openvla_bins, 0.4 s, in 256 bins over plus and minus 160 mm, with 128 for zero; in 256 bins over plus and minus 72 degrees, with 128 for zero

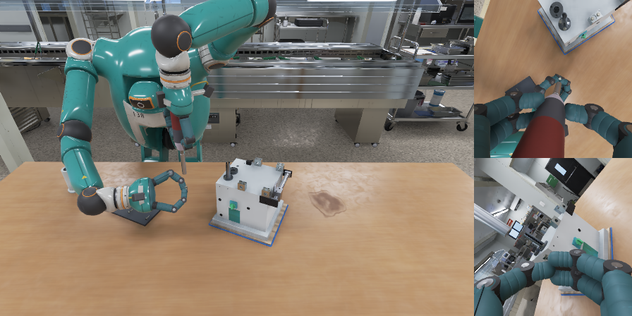R -132 86 708, 97 -9 20, 12 99 -11, 0, tips 0 -6 128, 12 3 130, -12 4 130. L -131 -39 623, -6 76 64, 48 59 -65, 21, tips 0 19 129, 12 -17 130, -12 -21 130. Base. Camera 607, 0 -84 -54

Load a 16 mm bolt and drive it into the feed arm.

127 127 128 130 127 129 0 128 128 128 128 128 128 128 128 128 127 143 138 128 139 135 12 128 128 128 128 128 128 128 128 128 128 128 128
